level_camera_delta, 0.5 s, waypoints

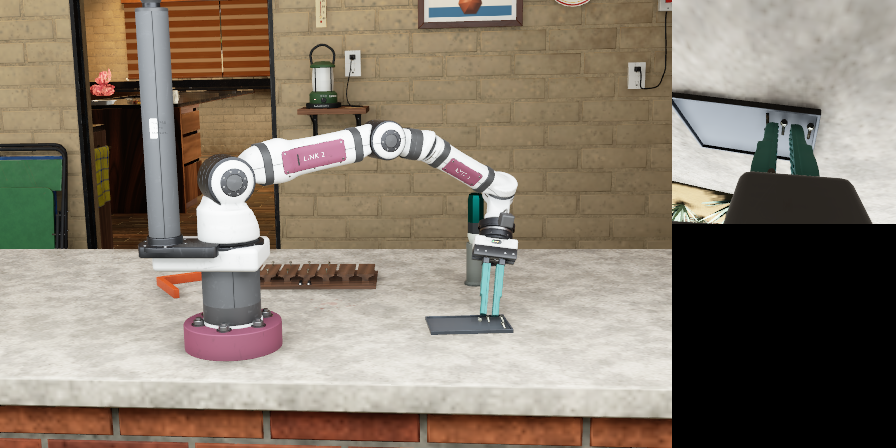R 276 464 1602, -16 86 -49, 99 13 -9, 10. Camera 487, 0 18 98, 100 2 0

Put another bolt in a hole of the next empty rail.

R499503499
